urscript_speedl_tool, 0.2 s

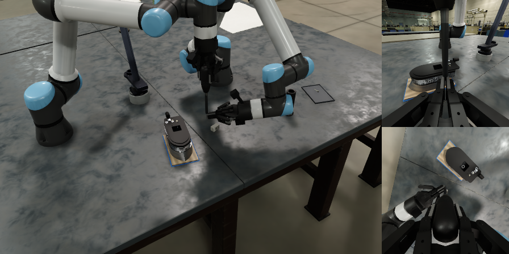R 24 570 1017, -1 100 0, -82 -1 58, 35. L 46 747 1015, -98 18 9, 10 0 100, 2. Camera 865, -3 62 78, 100 5 0

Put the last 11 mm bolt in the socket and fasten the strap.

speedl(in_tool([-0.011, -0.003, -0.001, 0.01, -0.01, -0.42]), a=5) # right
rq_move(255) # right
speedl(in_tool([0.000, 0.000, 0.000, 0.00, 0.00, 0.00]), a=5) # left
rq_move(255) # left
